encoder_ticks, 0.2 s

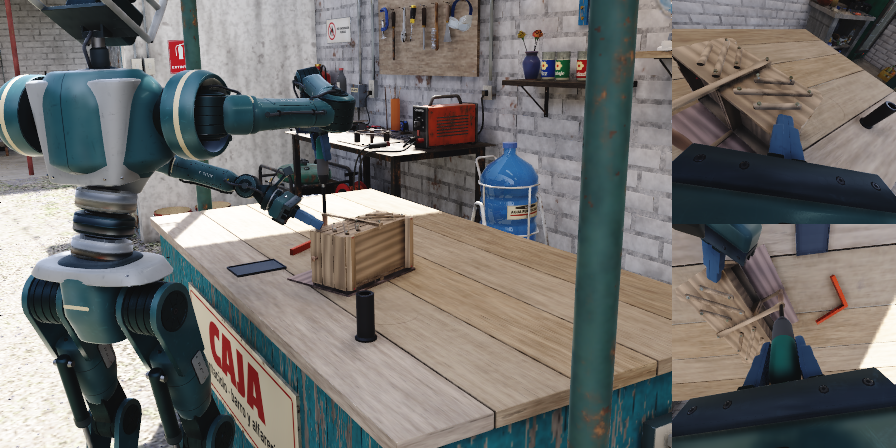R joints 85 40 -74 79 -106 99 -109, 570 -274 324, 13 -10 -99, 58 82 -1, 32. L joints 66 -12 -102 62 -94 12 -16, 421 -312 169, 12 -87 -47, -99 -13 -1, 0. Torso joints 467. Base. Camera -1197 -972 599, 91 34 -24, 35 -94 -3
3017,2508,1210,2950,844,3179,808,32,2798,1914,891,2752,978,2187,1866,0,467,0,0,2048

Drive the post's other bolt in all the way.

3012,2509,1209,2949,842,3173,808,0,2796,1913,893,2748,985,2189,1856,0,467,0,0,2048
